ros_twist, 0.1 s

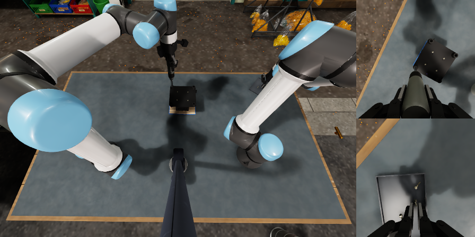R 553 -622 32, 0 0 -100, -70 -71 0, 8. L 467 46 300, 1 -1 -100, -88 -47 0, 36. Camera -99 0 842, 43 0 -90, 1 -100 0

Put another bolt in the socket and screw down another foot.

right_twist: {linear: {x: -0.001, y: 0.005, z: -0.005}, angular: {x: 0.00, y: 0.00, z: 0.00}}
right_gripper: {position: 0.009}
left_twist: {linear: {x: 0.000, y: 0.000, z: 0.000}, angular: {x: 0.00, y: 0.00, z: 0.00}}
left_gripper: {position: 0.027}
